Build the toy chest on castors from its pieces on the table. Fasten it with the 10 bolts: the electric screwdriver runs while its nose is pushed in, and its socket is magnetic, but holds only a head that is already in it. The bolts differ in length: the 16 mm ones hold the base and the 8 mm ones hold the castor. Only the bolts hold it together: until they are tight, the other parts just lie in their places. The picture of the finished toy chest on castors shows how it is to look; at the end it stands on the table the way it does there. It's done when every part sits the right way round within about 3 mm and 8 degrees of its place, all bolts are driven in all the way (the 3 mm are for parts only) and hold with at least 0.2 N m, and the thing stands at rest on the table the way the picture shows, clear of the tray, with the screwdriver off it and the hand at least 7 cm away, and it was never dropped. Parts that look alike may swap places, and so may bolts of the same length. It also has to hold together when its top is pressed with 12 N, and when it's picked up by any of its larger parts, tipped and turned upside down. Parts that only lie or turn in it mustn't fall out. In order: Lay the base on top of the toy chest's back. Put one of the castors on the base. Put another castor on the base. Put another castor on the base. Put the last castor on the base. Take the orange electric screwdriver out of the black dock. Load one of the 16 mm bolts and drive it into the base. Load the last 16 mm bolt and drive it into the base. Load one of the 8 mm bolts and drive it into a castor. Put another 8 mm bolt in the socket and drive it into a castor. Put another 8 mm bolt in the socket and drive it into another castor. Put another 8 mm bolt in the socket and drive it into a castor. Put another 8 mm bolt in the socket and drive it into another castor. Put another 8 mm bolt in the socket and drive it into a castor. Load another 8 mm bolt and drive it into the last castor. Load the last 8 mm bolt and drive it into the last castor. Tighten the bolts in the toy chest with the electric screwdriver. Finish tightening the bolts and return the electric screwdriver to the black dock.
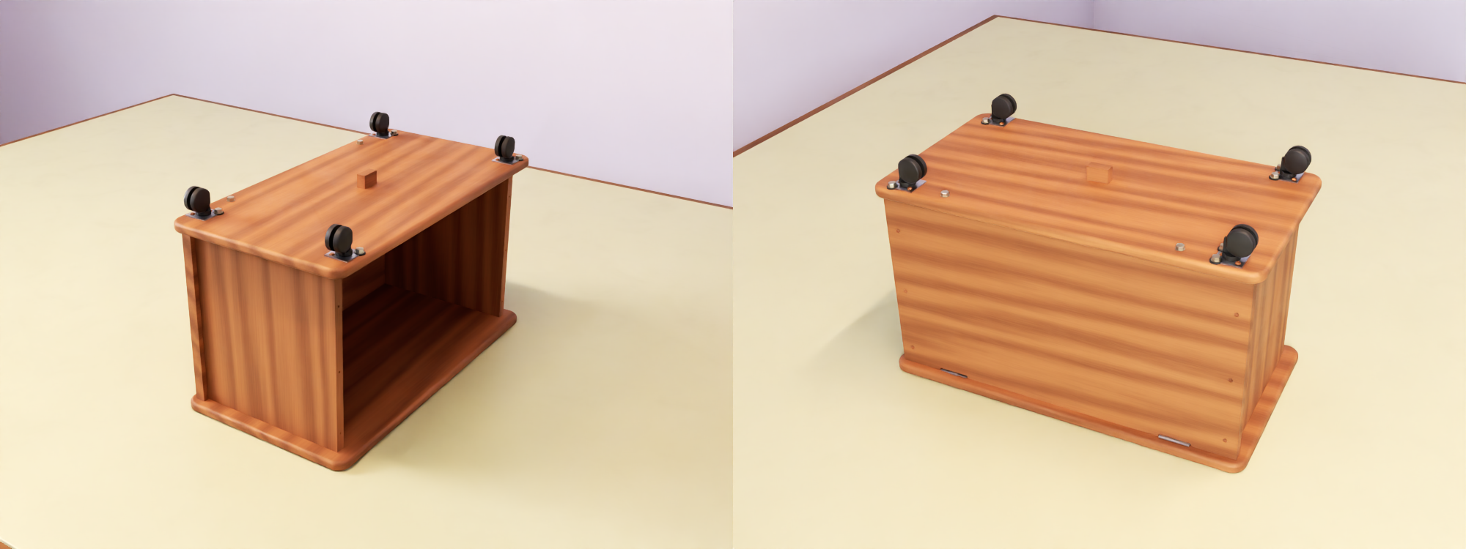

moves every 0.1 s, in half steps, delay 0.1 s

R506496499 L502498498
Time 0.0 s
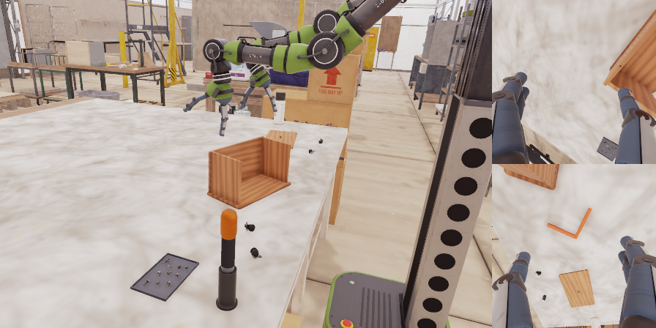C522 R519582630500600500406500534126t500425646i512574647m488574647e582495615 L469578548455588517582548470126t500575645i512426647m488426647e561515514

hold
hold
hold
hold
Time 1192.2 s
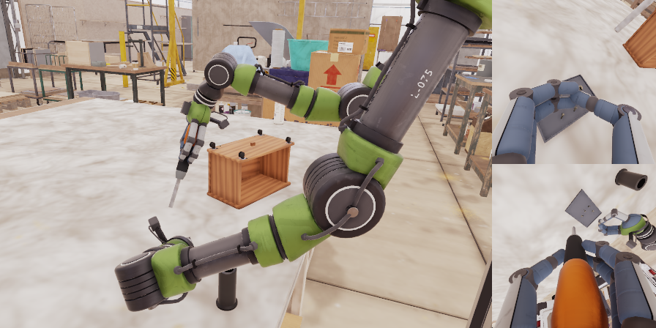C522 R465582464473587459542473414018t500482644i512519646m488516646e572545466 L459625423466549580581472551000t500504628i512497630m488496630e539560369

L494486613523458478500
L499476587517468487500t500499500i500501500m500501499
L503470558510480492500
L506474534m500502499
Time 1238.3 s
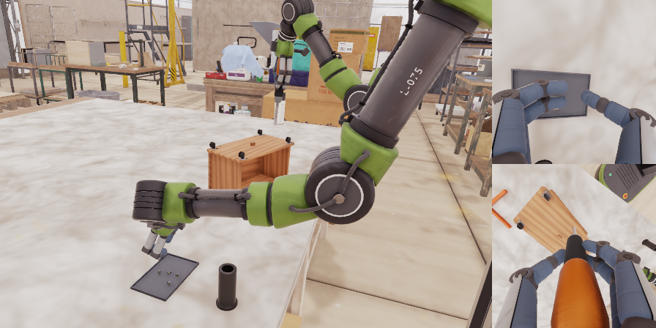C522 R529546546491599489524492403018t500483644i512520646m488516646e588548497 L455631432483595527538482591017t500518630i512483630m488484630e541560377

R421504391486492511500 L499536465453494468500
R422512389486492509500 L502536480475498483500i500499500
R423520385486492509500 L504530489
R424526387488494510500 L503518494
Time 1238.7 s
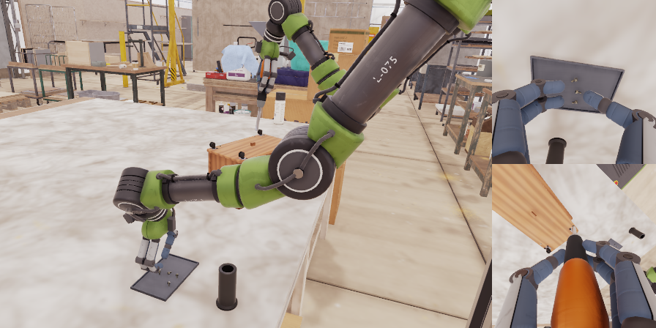C522 R514547528486597481529485405018t500483644i512520646m488516646e584548490 L455638426500600500534500594023t500521630i512480630m488480630e527553383

R423536393488494512500
R425546402488494512500 L502502498
R427558406488492512500
R428566409488492510500
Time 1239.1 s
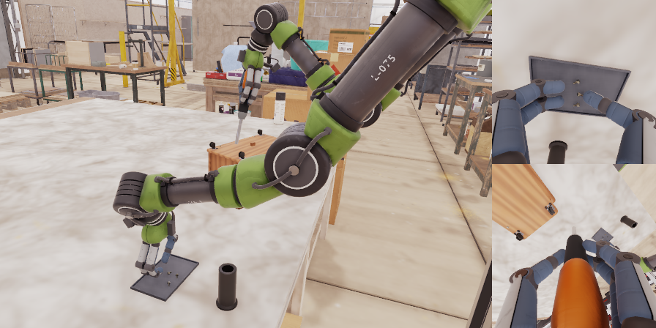C522 R500554510481594473534481408018t500483644i512520646m488516646e581549483 L455639426500600500534500594023t500521630i512480630m488480630e526552384

R426570408488494510500 L502498500
R425572412488494510500
R429576415488494510500
R434578420490494510500
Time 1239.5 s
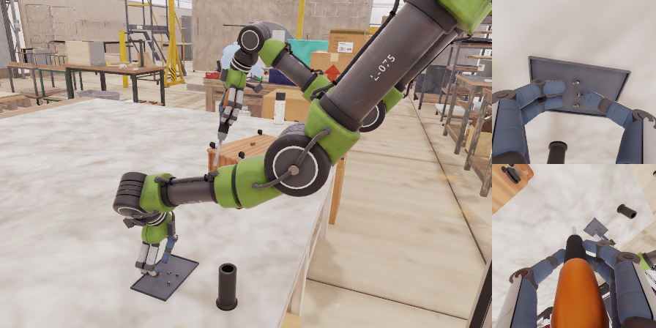C522 R487566495477591466538476411018t500483644i512520646m488516646e581550477 L455640426500600500534500594023t500521630i512480630m488480630e525552384

R441578427490496508500
R451570438492496509500
R466552453
R481532470497498506500
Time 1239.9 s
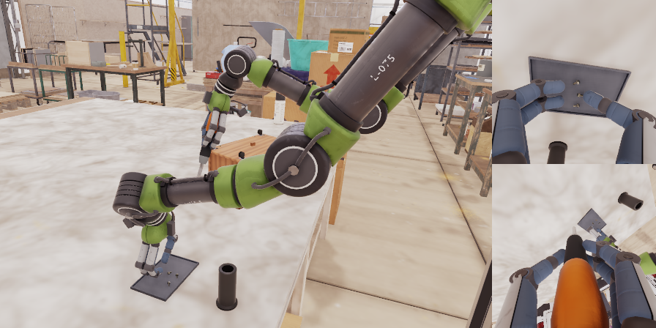C522 R476579482475588460542473413018t500483644i512520646m488516646e580550472 L455640426500600500534500594023t500521630i512480630m488480630e525552384

R492514486
hold
hold
hold
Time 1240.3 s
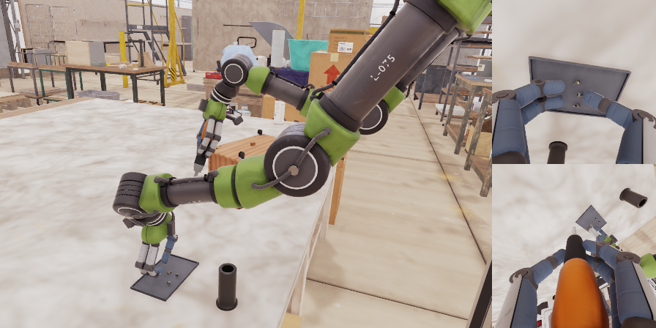C522 R474583479473587459543473414018t500483644i512520646m488516646e580550471 L455640426500600500534500594023t500521630i512480630m488480630e525552384

R504496501
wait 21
Lt500496500i500503500m500503500
L504502501500496500500t500495500i500505500m500505500
L504508501500494500500t500495500
L506512501500492500500t500496500i500505500m500505500
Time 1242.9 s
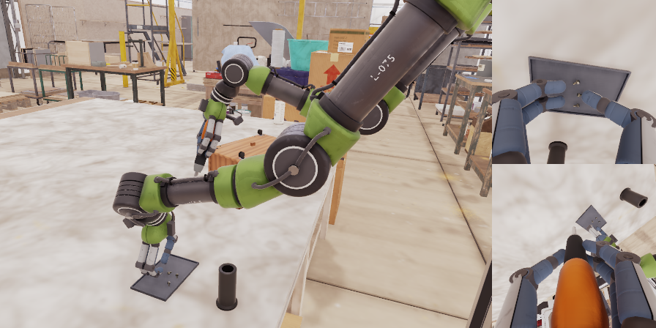C522 R474583479473587459543473414018t500483644i512520646m488516646e580550471 L455640426500600500534500594018t500518630i512482630m488482630e525552384

L504512501500492502500t500498499i500501500m500501500
Rm500485494 L504512501500490502500t500496498i500503499m500503499
L504514501t500499500i500501500m500501500
L504512499
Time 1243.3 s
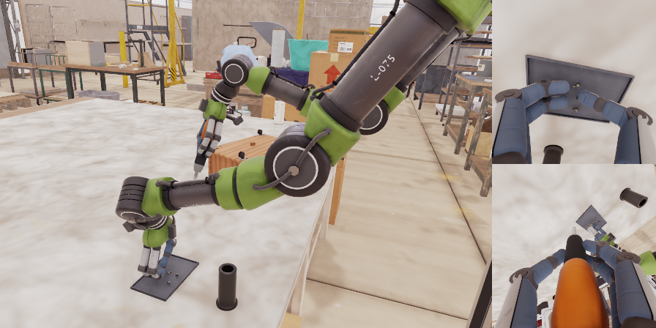C522 R474583479473587459543473414018t500483644i512520646m488516646e580550471 L455642426500600500529500596010t500514629i512486630m488486630e526552384

L504510499t500501501
L504508499
L504508499t500501500
L504506501
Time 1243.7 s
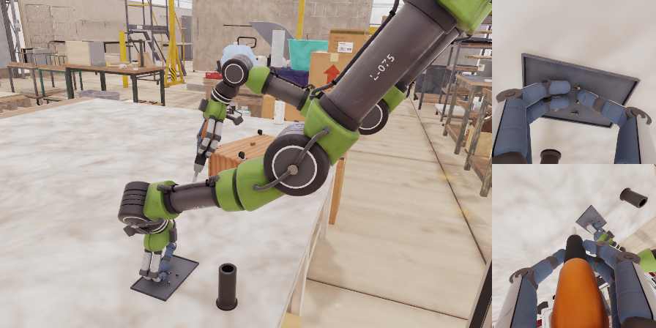C522 R474583479473587459543473414018t500483644i512520646m488516646e580550471 L455645426500600500527500596009t500513629i512487630m488487630e525552384

L504496501
Lt500501501
hold
hold
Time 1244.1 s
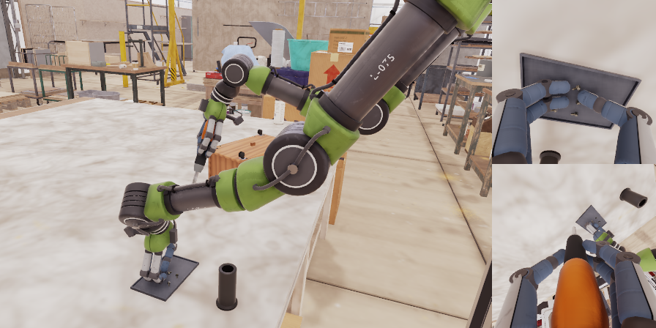C522 R474583479473587459543473414018t500483644i512520646m488516646e580550471 L456645426500600500527500596010t500514629i512487630m488487630e525552384

hold
L502498498
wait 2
Ri500482494 Lt500498498i500502499m500502499
Lt500495498i500503499m500503499
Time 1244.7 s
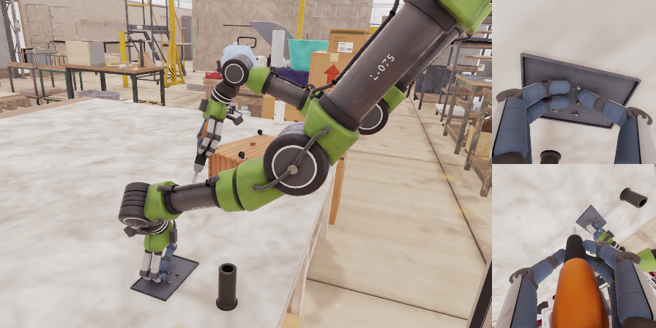C522 R474583479473587459543473414018t500483644i512520646m488516646e580550471 L455645426500600500527500596010t500514629i512487630m488487630e525552384

Ri500482493 Lt500495497i500504498m500504498
L504498501i500503499m500503499
L504500501t500498499
Lt500499501
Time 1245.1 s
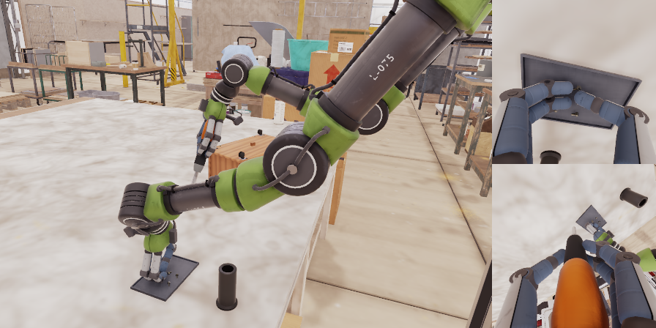C522 R474583479473587459543473414018t500483644i512520646m488516646e580550471 L455645426500600500527500596001t500509626i512490629m488491629e525552384

Lt500499500i500501500m500501500
Lt500498500i500502500m500502500
L502500500
Lt500499500
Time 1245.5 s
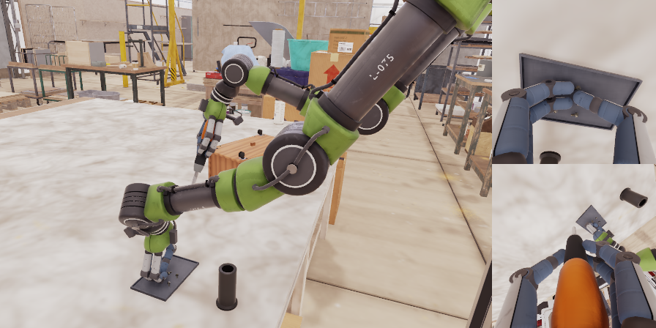C522 R474583479473587459543473414018t500483644i512520646m488516646e580550471 L455645426500600500527500596000t500507627i512492629m488492629e525552384

L502500500t500498500i500502500m500502500
L502500498
hold
Lt500499500i500502500m500502500
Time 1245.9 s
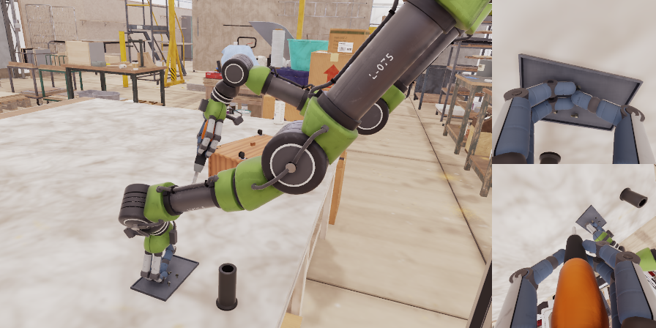C522 R474583479473587459543473414018t500483644i512520646m488516646e580550471 L455646426500600500527500596000t500505626i512494629m488494629e524551384

Lt500499500
hold
Lt500498500
L504498501i500501500
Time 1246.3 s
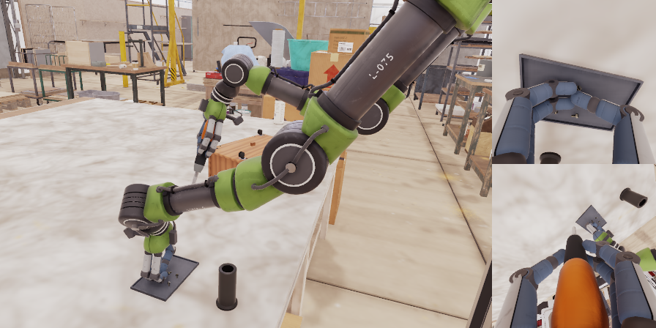C522 R474583479473587459543473414018t500483644i512520646m488516646e580550471 L455646426500600500527500596000t500505626i512495629m488495629e524551384

Lm500502500
Li500502500
hold
Lt500498500
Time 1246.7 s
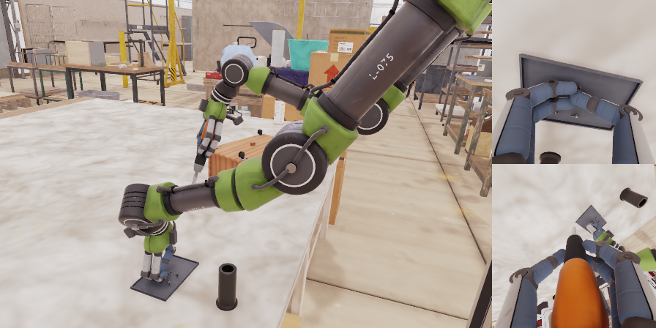C522 R474583479473587459543473414018t500483644i512520646m488516646e580550471 L455646426500600500527500596000t500504627i512495629m488495629e525551384

hold
Li500502499m500502499
Lt500498499m500503499
Lt500499500i500501500m500502500
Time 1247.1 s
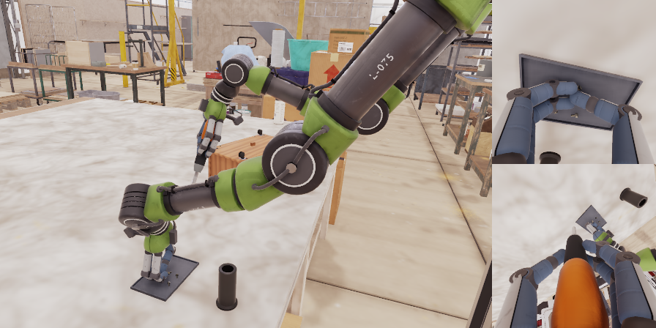C522 R474583479473587459543473414018t500483644i512520646m488516646e580550471 L455645426500600500527500596000t500503627i512495629m488495629e525551384

L504498499t500500501
L504490499
L504482501
L502474502i500502499
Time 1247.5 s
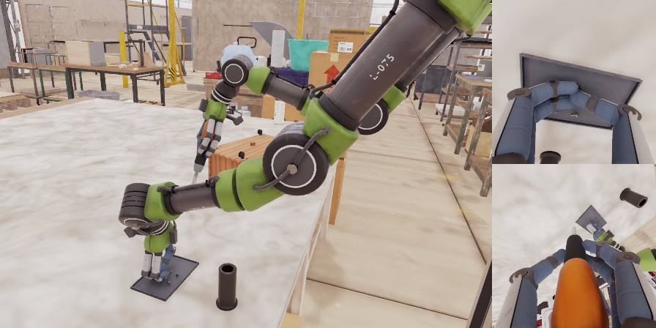C522 R474583479473587459543473414018t500483644i512520646m488516646e580550471 L456645426500600500527500596000t500504628i512495630m488495630e525552384

L500472502t500499499
L502472500
L502474498
L502480498
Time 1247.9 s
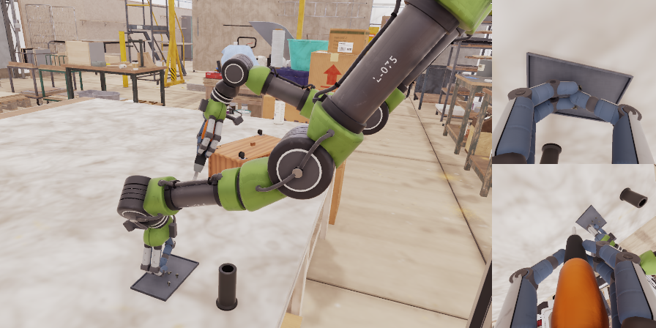C522 R474583479473587459543473414018t500483644i512520646m488516646e580550471 L455641426500600500527500596000t500504628i512496630m488495630e527553383

hold
hold
hold
hold
hold
hold
hold
hold
hold
Ri500481493
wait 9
L502492500
L502486498
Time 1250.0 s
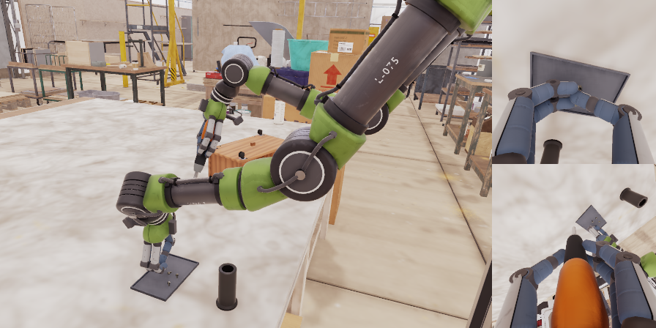C522 R474583479473587459543473414018t500483644i512520646m488516646e580550471 L455639426500600500527500596000t500504627i512496630m488495630e528553383

L508476514511504506500
L516468534528510516500
L525464562548518526500
L533466582565524533500
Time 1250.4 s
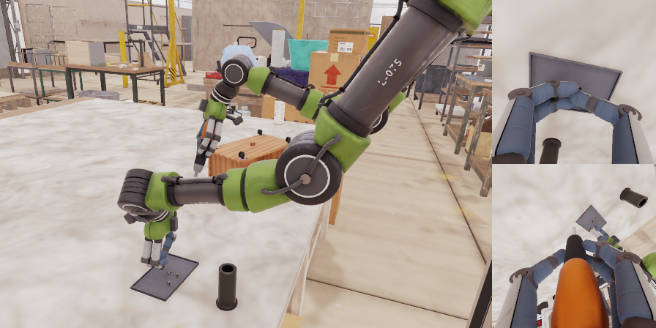C522 R474583479473587459543473414018t500483644i512520646m488516646e580550471 L456636428497600506529496595000t500504627i512496630m488495630e531555382

L536466597574526539500
L537466605580528540500m500502499
L534466608581528542500
L532468608582528540500
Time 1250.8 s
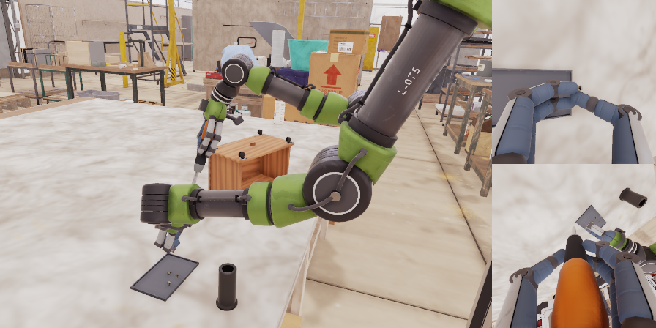C522 R474583479473587459543473414018t500483644i512520646m488516646e580550471 L461630444482587545547467582000t500504627i512496630m488495630e541560378

L527466591568522536500t500498500
L524462568550516526500t500498499m500503499
L518466542530508516500i500502499
L514474523t500499500i500501500
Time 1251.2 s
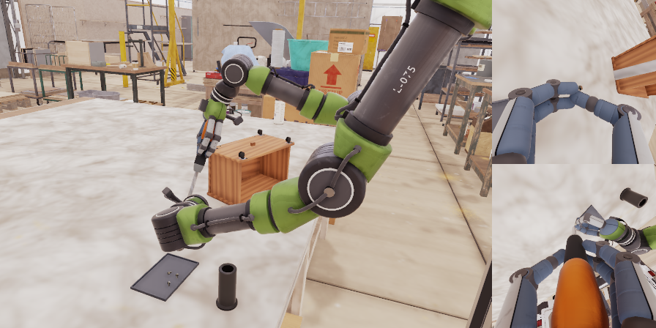C522 R474583479473587459543473414018t500483644i512520646m488516646e580550471 L466624461475557578565450557000t500503628i512496630m488495630e539559381

L510484510m500502499
hold
Lt500498499i500501499
Rt500519492 Lm500503499
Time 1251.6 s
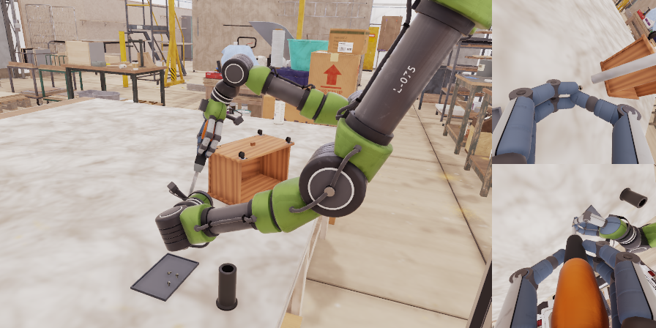C522 R474583479473587459543473414018t500483644i512520646m488516646e580550471 L467621464475551582567449553000t500504628i512497630m488496630e540559381

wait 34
Ri500481492
hold
Rm500486495
hold
R504498501497510495500
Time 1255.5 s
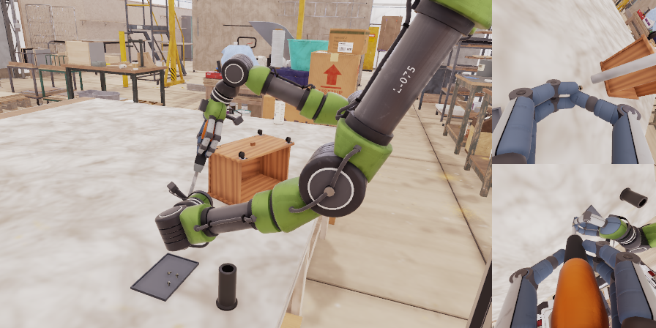C522 R474583479473587459543473414018t500483644i512520646m488516646e580550471 L467621464475551582567448553000t500503628i512497630m488496631e540559381

R504502501494522491500
R506504501491532486500
R506506499491536484500
R506506501491536484500
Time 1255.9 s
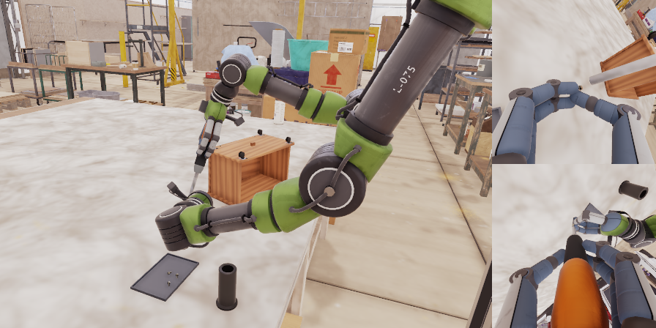C522 R475584479473587459530468410018t500483644i512520646m488516646e579549471 L467621464475551582567448553000t500503628i512497630m488496631e540559381

R506506499491536484500
R506506501489536484500
R506506499489536484500
R506506501492526486500
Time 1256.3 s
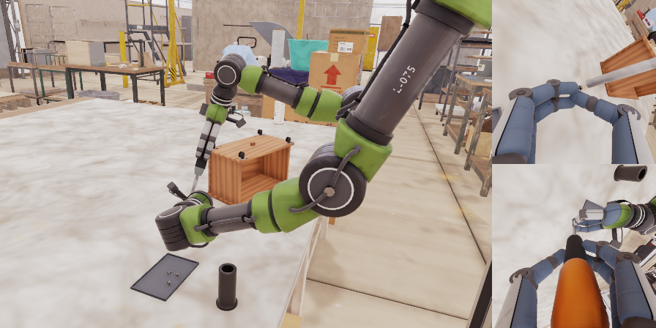C522 R475585479472587460507460409018t500483644i512520646m488516646e576547471 L467621464475551582567448553000t500503628i512497630m488496631e540559381

R504506499
R500504498
R501504496500502500500
R501502496
